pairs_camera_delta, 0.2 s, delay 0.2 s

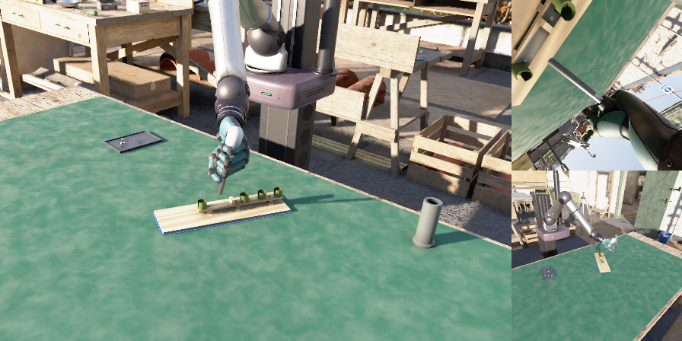R -96 5 984, -61 52 -60, 76 61 -24, 0, tips 35 65 102, 20 38 68, 5 37 68, -9 32 64, -22 31 61. Base. Camera 604, 5 -89 -44

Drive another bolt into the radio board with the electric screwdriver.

position x=+43 y=-52 z=+14 rotation rx=-10.2 ry=-4.6 rz=-8.7 thumb thumb_x=-1 thumb_y=+2 thumb_z=-1 index index_x=+1 index_y=+7 index_z=-13 middle middle_x=+0 middle_y=+8 middle_z=-11 ring ring_x=-1 ring_y=+10 ring_z=-9 little little_x=+1 little_y=+9 little_z=-13 | base forward=+0 left=+0 turn_left=+0.0
